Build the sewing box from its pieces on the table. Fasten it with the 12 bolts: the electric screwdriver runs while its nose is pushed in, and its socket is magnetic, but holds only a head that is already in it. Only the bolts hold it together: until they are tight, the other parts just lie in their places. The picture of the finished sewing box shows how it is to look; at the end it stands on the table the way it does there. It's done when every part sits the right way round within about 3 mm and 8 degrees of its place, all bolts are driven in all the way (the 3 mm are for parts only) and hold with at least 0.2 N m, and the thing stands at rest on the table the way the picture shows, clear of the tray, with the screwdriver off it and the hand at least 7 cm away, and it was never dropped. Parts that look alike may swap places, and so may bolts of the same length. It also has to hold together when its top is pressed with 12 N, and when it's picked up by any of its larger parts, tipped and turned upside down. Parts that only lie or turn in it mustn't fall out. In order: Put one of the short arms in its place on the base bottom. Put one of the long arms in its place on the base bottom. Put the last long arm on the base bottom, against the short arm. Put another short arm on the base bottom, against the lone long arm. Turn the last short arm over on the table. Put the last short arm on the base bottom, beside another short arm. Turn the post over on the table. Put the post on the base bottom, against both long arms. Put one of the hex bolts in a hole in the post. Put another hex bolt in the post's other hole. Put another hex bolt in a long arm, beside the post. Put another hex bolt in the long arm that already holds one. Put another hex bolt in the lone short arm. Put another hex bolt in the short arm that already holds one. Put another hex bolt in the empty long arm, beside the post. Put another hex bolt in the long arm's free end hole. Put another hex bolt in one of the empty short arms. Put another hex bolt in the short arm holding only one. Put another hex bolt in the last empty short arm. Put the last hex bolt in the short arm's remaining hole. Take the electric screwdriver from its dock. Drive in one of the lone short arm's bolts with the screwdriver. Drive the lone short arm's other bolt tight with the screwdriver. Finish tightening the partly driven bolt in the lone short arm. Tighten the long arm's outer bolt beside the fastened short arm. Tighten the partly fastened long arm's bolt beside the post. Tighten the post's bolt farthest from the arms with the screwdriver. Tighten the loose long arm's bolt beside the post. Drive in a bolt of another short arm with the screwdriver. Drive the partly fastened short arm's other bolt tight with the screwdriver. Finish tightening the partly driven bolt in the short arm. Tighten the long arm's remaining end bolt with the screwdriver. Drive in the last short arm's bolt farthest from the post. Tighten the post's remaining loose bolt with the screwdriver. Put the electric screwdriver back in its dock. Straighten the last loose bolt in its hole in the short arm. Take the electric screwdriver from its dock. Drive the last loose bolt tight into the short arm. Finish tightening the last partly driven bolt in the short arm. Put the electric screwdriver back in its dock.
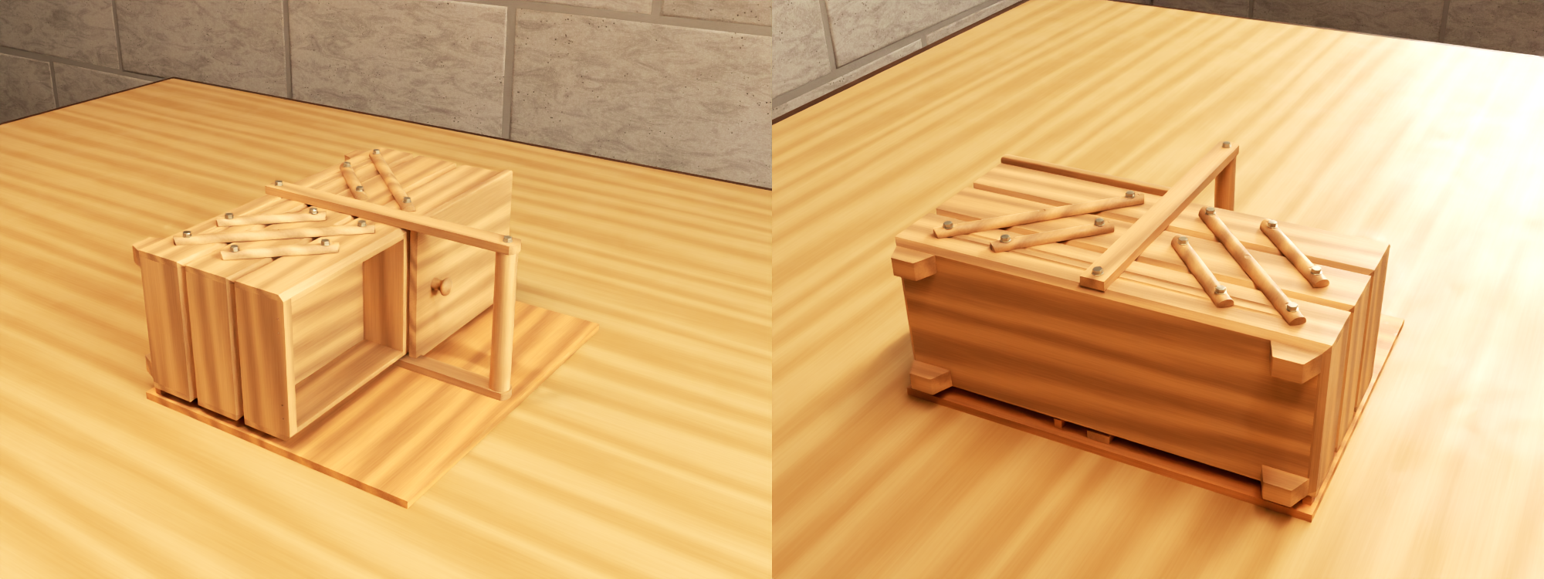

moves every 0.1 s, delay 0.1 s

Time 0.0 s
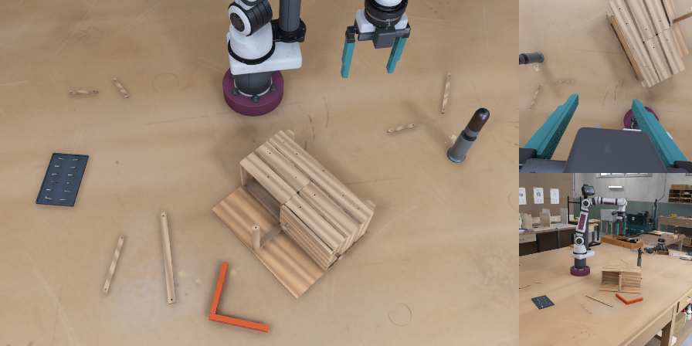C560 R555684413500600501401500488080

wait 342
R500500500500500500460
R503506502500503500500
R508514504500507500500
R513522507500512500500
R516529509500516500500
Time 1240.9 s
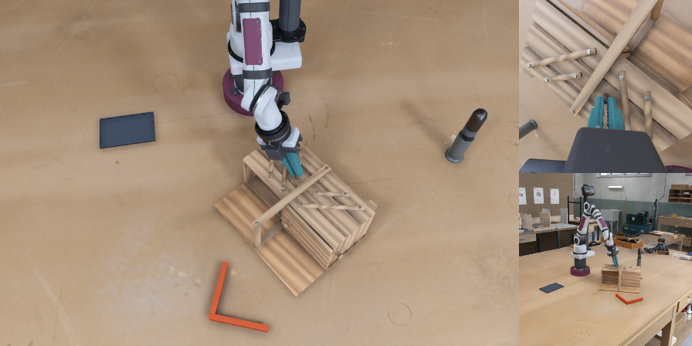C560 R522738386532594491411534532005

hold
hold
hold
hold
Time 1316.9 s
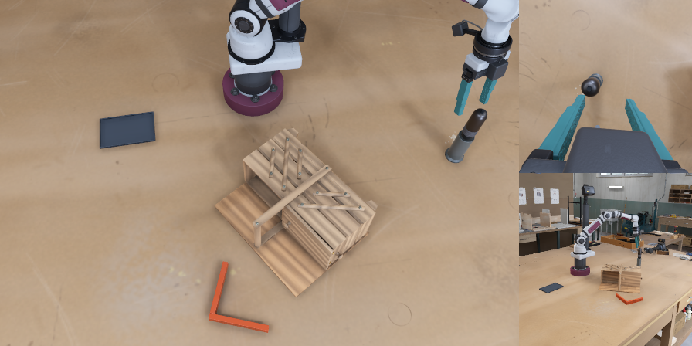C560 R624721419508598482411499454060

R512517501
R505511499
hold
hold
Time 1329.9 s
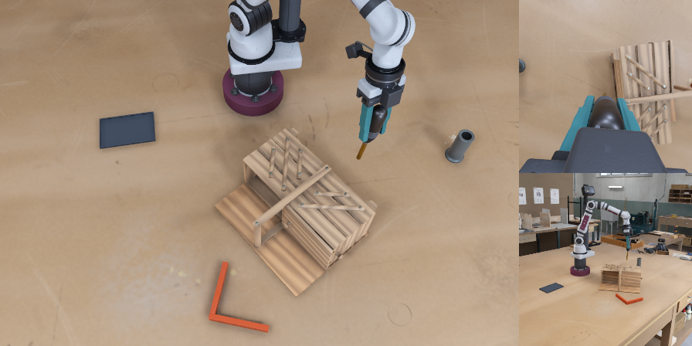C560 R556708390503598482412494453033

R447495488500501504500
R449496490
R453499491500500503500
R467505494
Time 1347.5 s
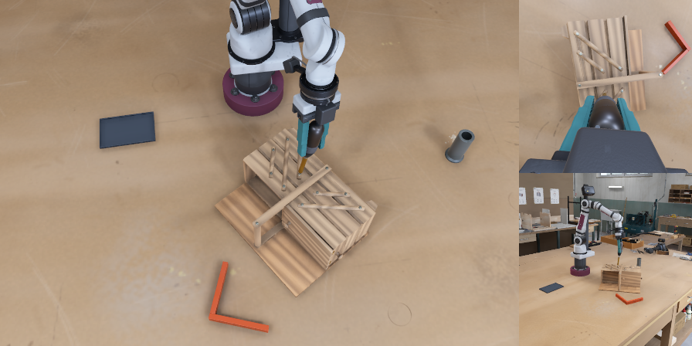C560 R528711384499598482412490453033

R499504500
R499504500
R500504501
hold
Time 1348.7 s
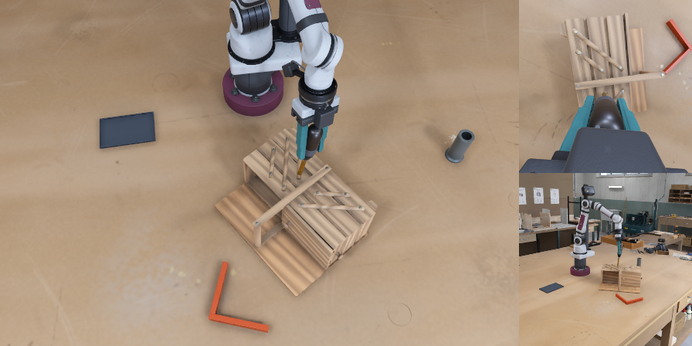C560 R527713384498598482412490453033

R500503500
R499503500
hold
hold
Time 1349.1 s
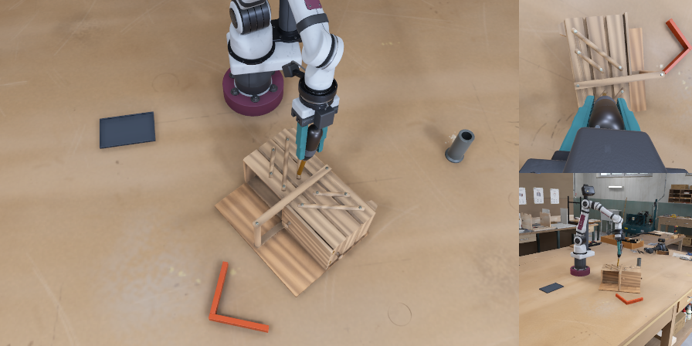C560 R527713384498598482412489453033

R500504500
hold
hold
hold
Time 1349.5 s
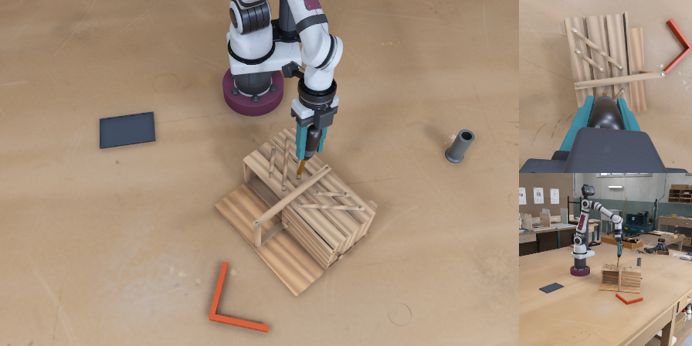C560 R527714384498598482412490453033

hold
hold
R500504500
hold
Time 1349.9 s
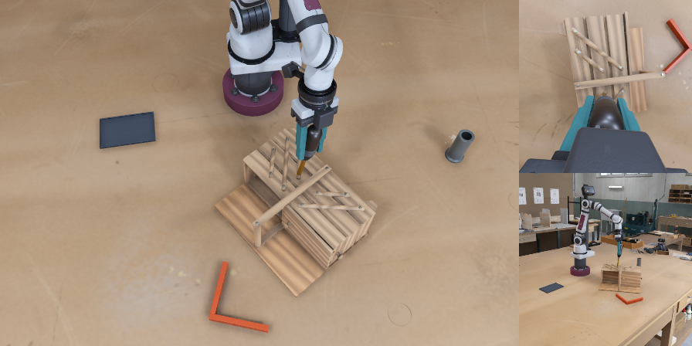C560 R527714384498598482412490453033

hold
hold
hold
hold
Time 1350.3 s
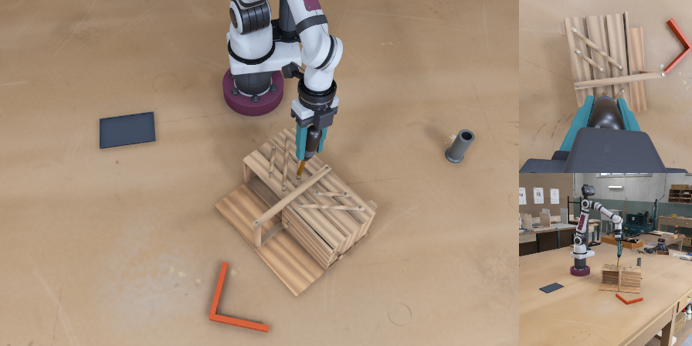C560 R527714384498598482412490453033

hold
hold
hold
hold
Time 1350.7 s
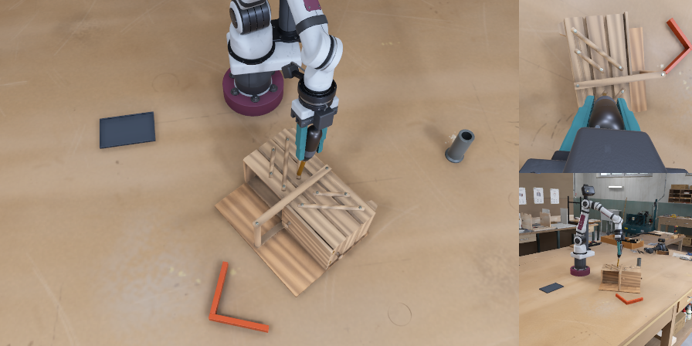C560 R527714384498598482412490453033

hold
R499503501500500498500
R497504501500500496500
R495505500500500495500
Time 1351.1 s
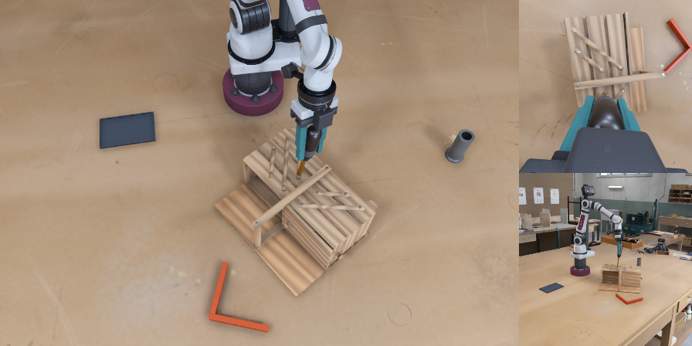C560 R526714384500598481412491453033

R495505500500501494500
R495505500500501495500
R496505500500500496500
R497505500500500497500
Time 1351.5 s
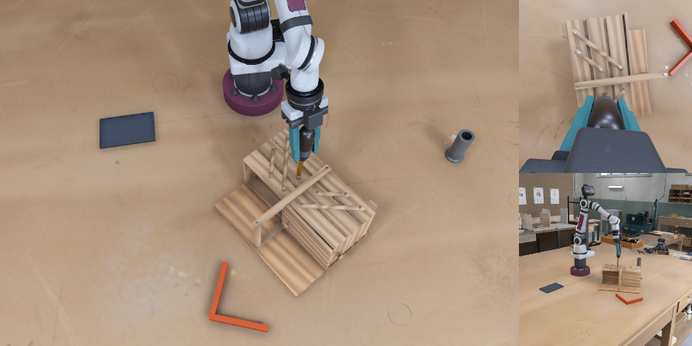C560 R525715384507598482412498453033

hold
R500506500
hold
hold
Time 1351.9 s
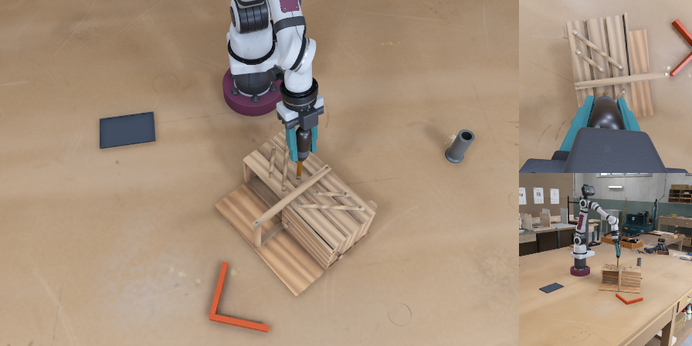C560 R524715384510598482412500453033

hold
R500506500
hold
hold
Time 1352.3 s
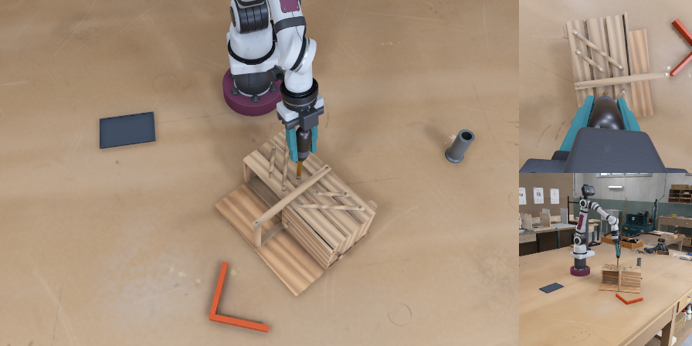C560 R524715384510598482412500453033

R500506500
hold
hold
hold
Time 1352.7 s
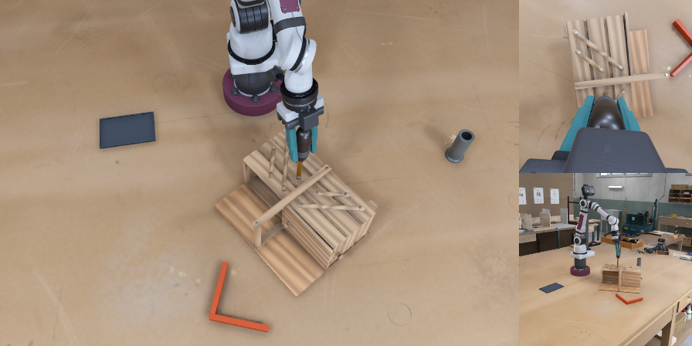C560 R524715384510598482412500453033

hold
hold
hold
hold
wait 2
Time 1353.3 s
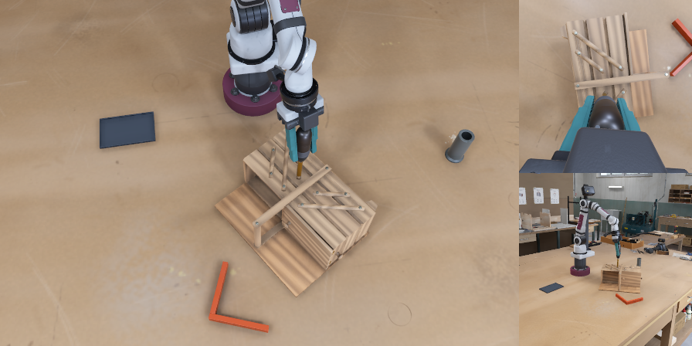C560 R524715384510598482412500453033

hold
hold
hold
hold
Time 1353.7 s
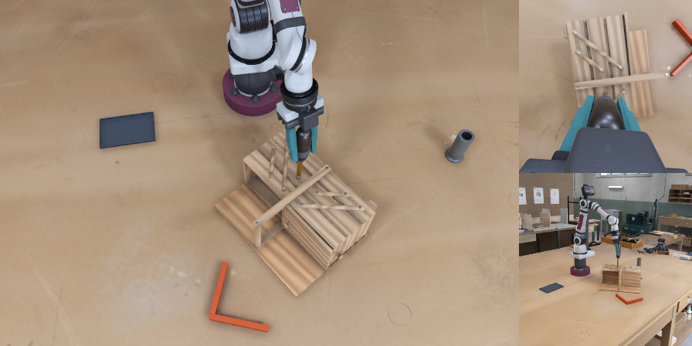C560 R524715384510598482412500453033

hold
hold
hold
hold
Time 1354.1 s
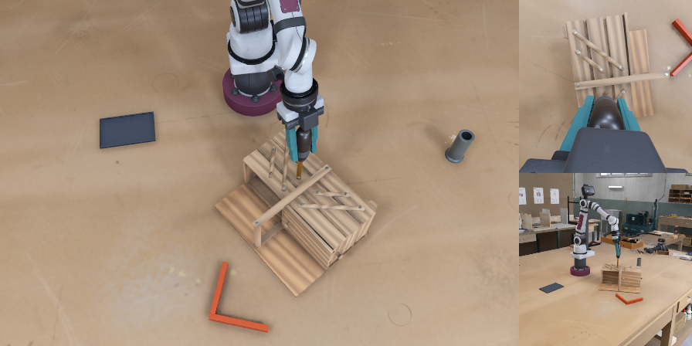C560 R524715384510598482412500453033

hold
hold
hold
hold
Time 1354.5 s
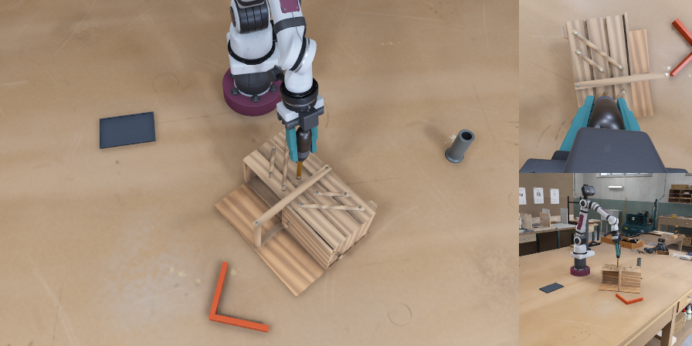C560 R524715384510598482412500453033

hold
hold
hold
hold
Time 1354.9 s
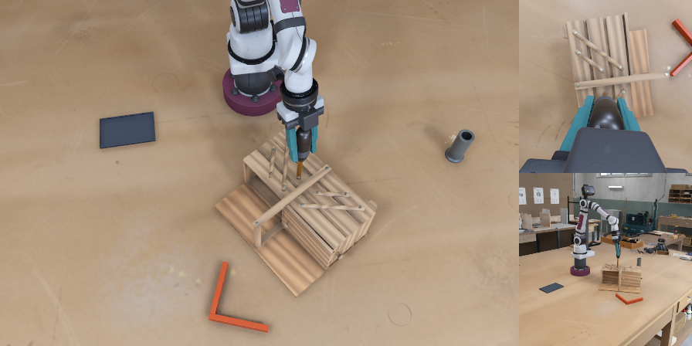C560 R524715384510598482412500453033

hold
hold
hold
hold
